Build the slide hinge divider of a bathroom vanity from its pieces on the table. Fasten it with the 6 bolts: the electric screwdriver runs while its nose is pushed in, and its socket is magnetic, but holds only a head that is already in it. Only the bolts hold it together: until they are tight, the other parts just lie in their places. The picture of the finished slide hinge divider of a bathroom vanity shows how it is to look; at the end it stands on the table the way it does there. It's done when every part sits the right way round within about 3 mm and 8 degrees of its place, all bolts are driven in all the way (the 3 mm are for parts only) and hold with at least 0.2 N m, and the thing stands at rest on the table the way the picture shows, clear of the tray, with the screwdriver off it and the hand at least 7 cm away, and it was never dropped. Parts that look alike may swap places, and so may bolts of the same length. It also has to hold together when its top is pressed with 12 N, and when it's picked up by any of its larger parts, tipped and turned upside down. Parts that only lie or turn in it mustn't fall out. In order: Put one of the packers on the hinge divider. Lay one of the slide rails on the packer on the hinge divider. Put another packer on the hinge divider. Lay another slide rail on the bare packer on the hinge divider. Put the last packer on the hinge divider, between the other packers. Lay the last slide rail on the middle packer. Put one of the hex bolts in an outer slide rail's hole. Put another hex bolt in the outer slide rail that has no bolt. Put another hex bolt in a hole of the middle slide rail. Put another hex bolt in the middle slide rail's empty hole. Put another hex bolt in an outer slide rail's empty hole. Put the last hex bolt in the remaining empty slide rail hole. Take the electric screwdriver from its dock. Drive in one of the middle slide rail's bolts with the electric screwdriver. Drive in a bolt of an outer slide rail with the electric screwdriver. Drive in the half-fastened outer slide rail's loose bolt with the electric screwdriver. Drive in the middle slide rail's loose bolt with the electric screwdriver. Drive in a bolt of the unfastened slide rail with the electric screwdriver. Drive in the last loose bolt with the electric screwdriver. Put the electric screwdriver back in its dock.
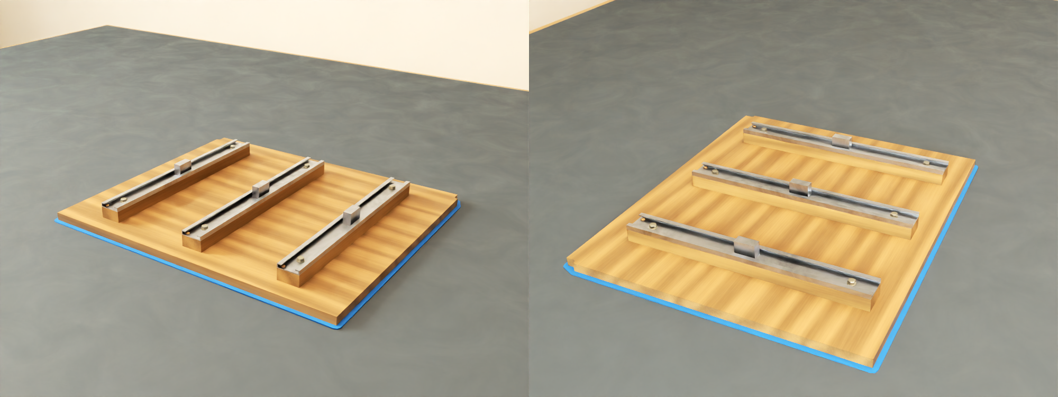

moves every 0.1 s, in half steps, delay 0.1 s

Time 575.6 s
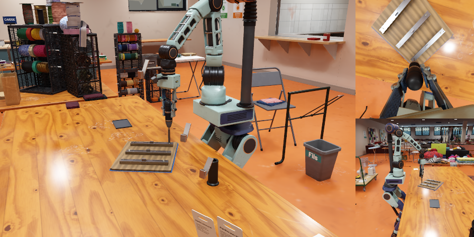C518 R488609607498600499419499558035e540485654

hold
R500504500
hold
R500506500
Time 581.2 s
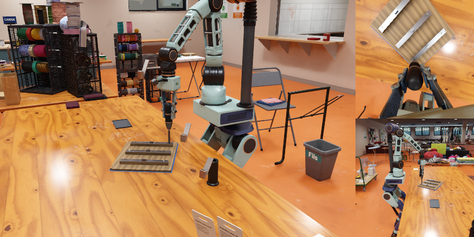C518 R488611607498600499418499557035e539485651

hold
hold
hold
hold
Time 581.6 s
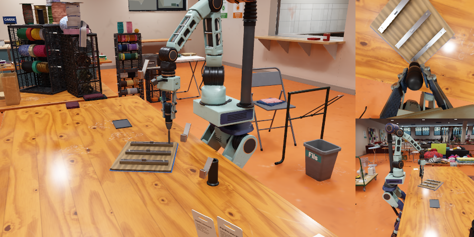C518 R488611607498600499419499558035e539485651

hold
hold
hold
hold
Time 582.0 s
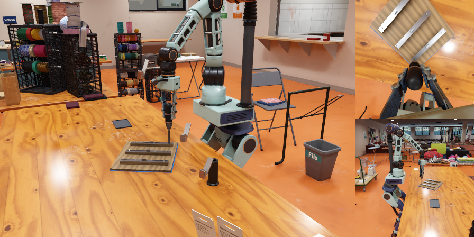C518 R488611607498600499419499558035e539485651

hold
hold
hold
hold
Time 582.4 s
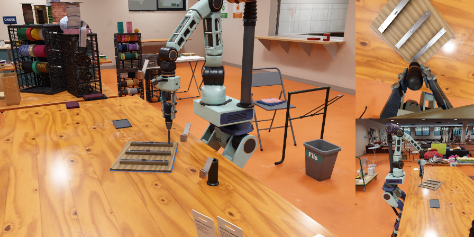C518 R488611607498600499419499558035e539485651

hold
hold
hold
hold
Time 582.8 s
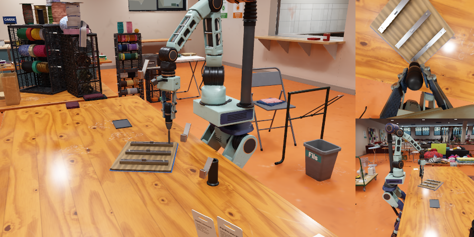C518 R488611607498600499419499558035e539485651

hold
hold
hold
hold
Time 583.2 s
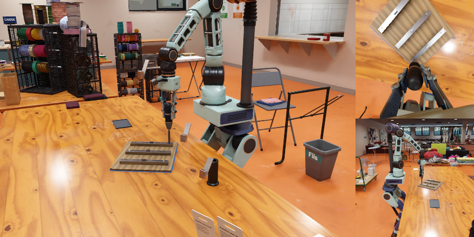C518 R488611607498600499419499558035e539485651

hold
hold
hold
hold
